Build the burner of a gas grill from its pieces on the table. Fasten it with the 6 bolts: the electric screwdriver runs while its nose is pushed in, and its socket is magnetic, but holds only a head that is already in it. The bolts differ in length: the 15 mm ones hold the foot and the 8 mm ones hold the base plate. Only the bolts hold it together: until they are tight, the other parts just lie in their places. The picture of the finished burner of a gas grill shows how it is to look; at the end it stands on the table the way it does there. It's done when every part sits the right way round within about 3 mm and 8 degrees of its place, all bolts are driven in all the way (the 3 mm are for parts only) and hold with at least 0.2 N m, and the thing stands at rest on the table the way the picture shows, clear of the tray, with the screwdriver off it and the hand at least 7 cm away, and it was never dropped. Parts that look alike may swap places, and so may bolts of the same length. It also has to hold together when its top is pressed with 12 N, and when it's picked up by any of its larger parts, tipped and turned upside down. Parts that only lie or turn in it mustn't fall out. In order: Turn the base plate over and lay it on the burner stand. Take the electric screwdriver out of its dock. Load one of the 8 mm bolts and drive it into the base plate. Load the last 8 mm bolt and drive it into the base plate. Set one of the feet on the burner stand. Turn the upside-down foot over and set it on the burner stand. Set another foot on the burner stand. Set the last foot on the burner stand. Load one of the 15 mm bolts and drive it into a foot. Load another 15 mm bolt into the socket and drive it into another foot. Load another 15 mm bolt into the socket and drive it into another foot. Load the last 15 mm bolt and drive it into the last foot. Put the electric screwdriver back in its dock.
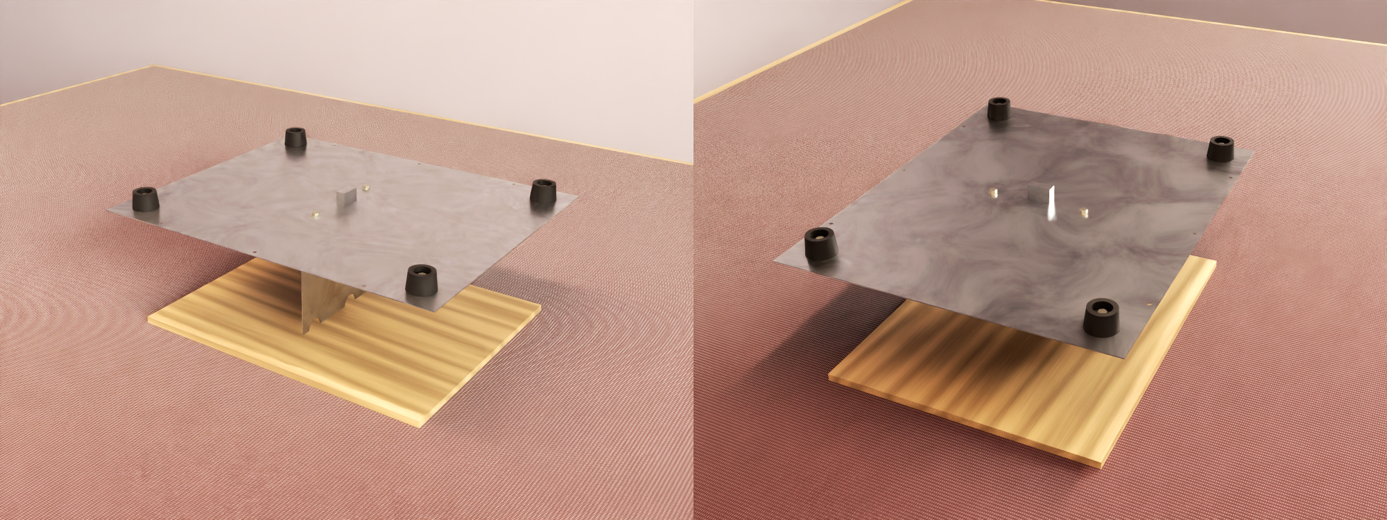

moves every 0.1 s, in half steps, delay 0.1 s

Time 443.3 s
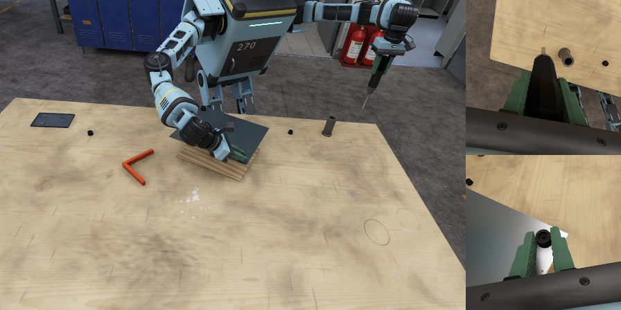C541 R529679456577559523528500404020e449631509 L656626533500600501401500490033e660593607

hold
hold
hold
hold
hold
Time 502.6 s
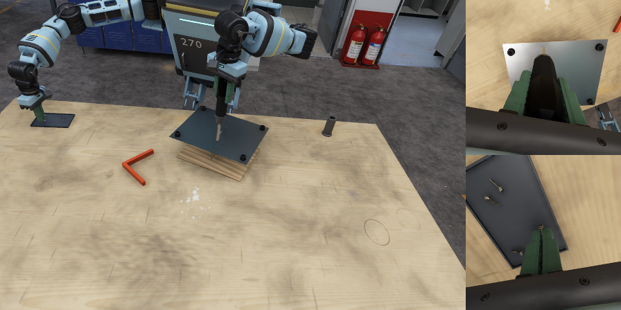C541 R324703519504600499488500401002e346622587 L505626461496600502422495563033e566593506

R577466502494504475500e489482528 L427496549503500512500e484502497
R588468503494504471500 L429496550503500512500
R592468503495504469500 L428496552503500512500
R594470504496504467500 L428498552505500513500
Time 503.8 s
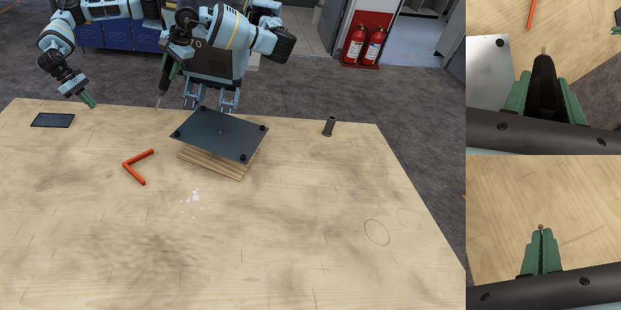C541 R385682520565574485478499402002e342619602 L455626495467594510428468562033e546597503

R581472502493504472500 L428500552503500512500
R565478503495502478500 L428498552503500512500e459502502
R546484502497502483500 L427502549503500512500
R529490501498502490500 L430504548503500512500
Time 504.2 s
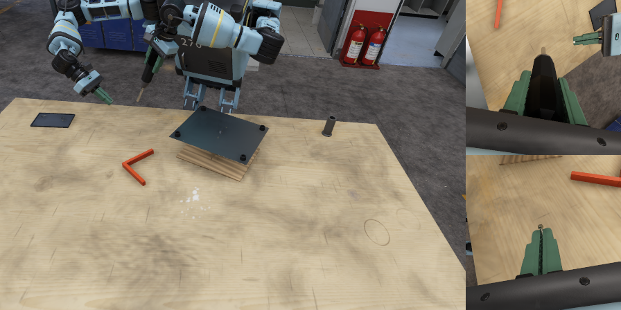C541 R399677520576563481477500403002e342620603 L441627505460591511431462561033e539598503

L435506542503500512500
R504498500501500498500 L445512535504500511500
L460516523e475508506
L473516514500500504500
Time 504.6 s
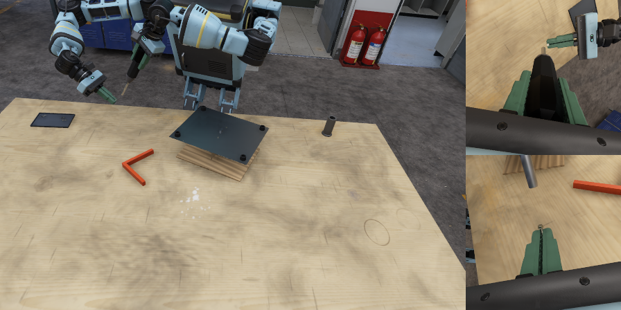C541 R401676520578560481476500403002e342621603 L428629513453587513434455560033e529601504

L486510506
L496510505
hold
hold
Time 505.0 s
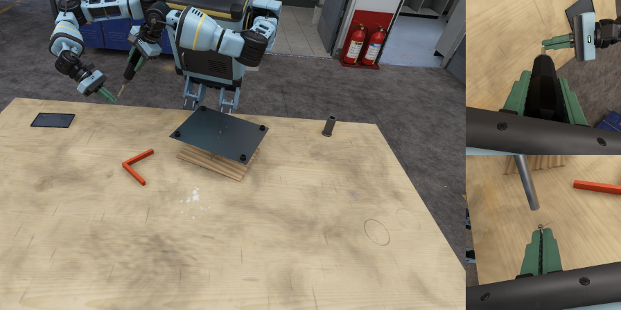C541 R401676520578560481476500403002e342620603 L425632514452587513434455560033e527602504

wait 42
L500498500
L497504501
L492510503
L490514502
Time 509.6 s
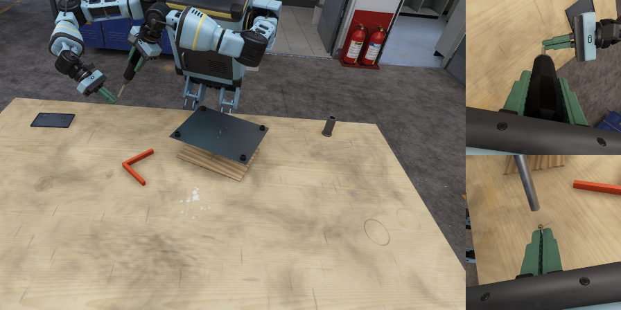C541 R401676520578560481476500403002e342620603 L425633514452587513434455560033e526603504

L492512503
L495510502
R499498502 L496506503
L497504501
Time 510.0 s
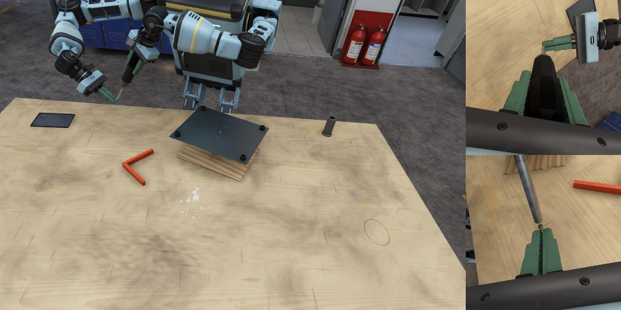C541 R401676520578560481476500403002e342620603 L423636515452587513434455560033e525604505

L497500501
L498500499
hold
L499502502506490501500
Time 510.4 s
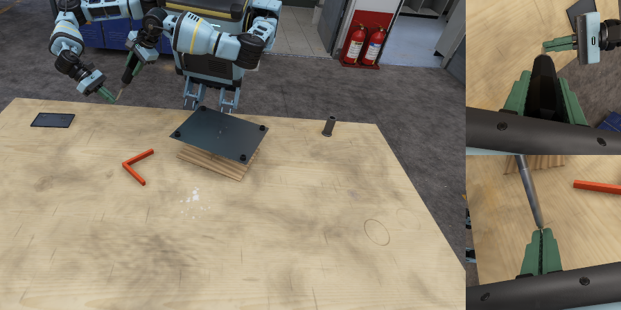C541 R401676521577560481476500403002e342620603 L423637515452587513434455560033e524604505

L497502501514476498500
L497502501517470497500
L500502500517468497500
L500502500517468497500e503494499
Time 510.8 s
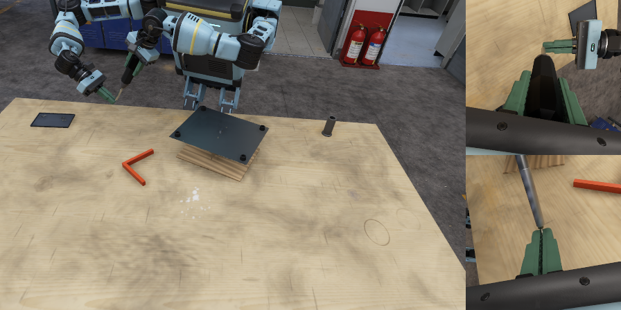C541 R401676521577561481476500403002e342620603 L422637515452587513424451544033e525605505

L500500500518468495500
R503496499 L499500502518470495500
L499500502517470497500
L499502502517468497500
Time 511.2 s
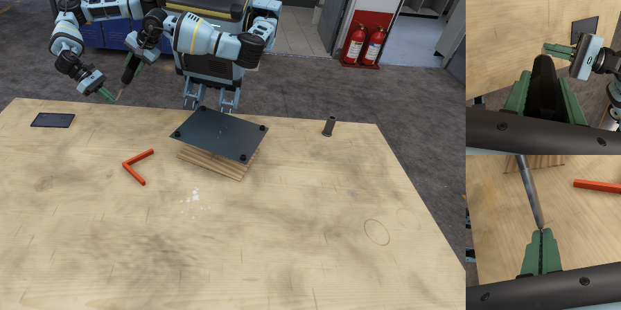C541 R401676521577561481476500403001e342620603 L423637515452587513416450521033e525604505

L500500500518468495500
L500500500518470495500
L499500502517470497500
L499502502517468497500e500494500
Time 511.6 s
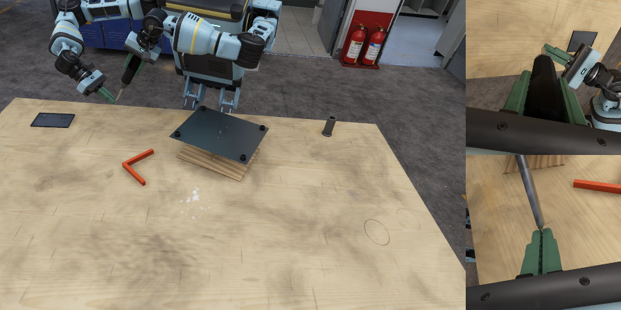C541 R401676520577561481476500403002e342620603 L423637515451586513413452495033e525604505

L499500502517468497500
L500500500517468497500
L500502500517470497500
L498502499512480499500
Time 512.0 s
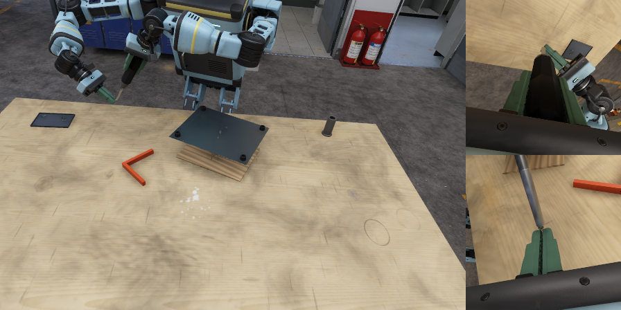C541 R401676520577561481476500403002e342620603 L423637515451586512416457465033e525603505

L497500501504492500500
hold
L499500502
hold
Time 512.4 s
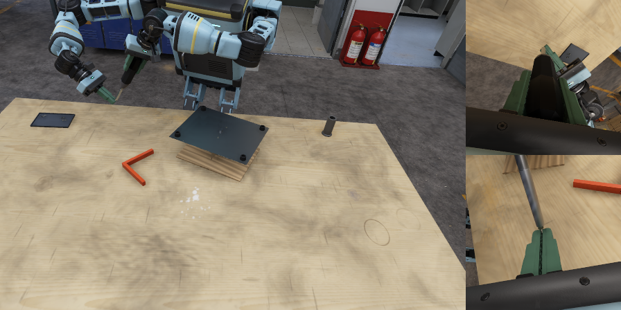C541 R401676520577561481476500403001e342620603 L423637515451586512419460458033e525603505

hold
hold
hold
hold
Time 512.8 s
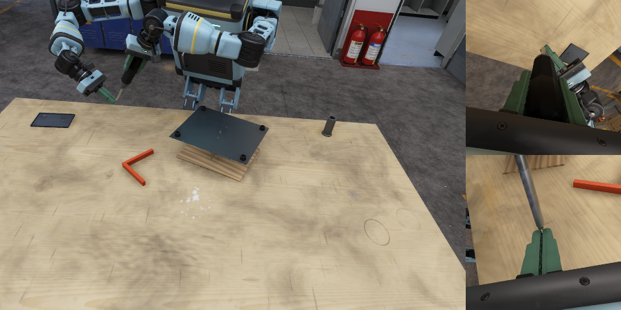C541 R401676520577561481476500403001e342620603 L423637515451586512419460458033e525603505

hold
hold
hold
hold
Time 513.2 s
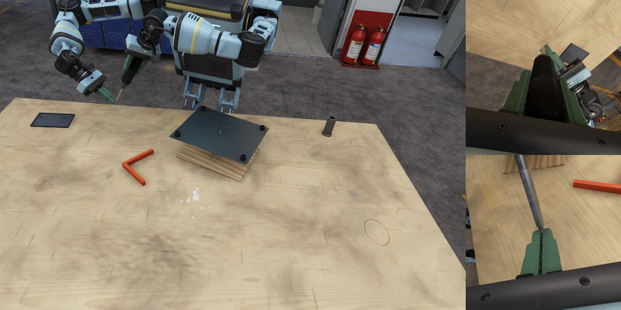C541 R401676520577560481476500403002e342620603 L423637515451586512419460459033e525603505

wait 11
L498500499495512502500
L497500501487524505500
L499500502482530505500
L499500502482532505500
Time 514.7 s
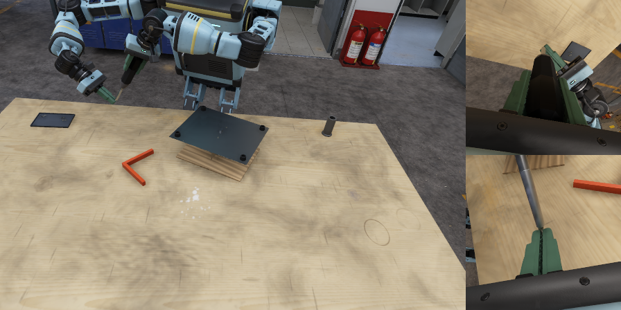C541 R401676520577561481476500403002e342620603 L423637515451586513416457467033e525603505

L499500502482532505500
L499500502482532505500e498498499
L499500502482532505500
L500500500484532506500
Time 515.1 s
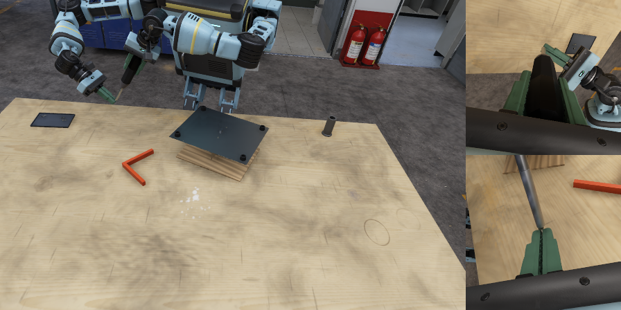C541 R401676520577560481476500403002e342620603 L423637515451586512413452494033e525604505

R501496498498500499500 L500498500482532505500
L500500500482530505500
L500500500482530505500
L500500500482532505500
